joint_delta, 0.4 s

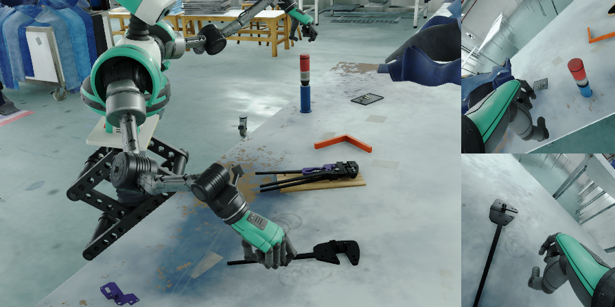R joints 20 52 40 68 48 -76 -24, 433 -715 61, 0 1 -100, 94 -33 -1, 16, tips 18 25 106, 17 68 107, 6 43 74, -10 41 66, -21 39 60. L joints 82 48 -24 58 67 -91 -33, 635 448 242, -1 2 -100, -89 46 2, 27, tips 16 -18 107, 16 -76 107, 6 -44 74, -10 -40 66, -21 -39 60. Torso joints 180. Base. Camera 429 -1536 720, -6 90 -43, 100 2 -9

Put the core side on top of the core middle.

R501500500499500501499501t500500500i500500500m500500500r500500500l500500500 L501499500499500500500499t500500500i500499500m500500499l500500500 B511536411
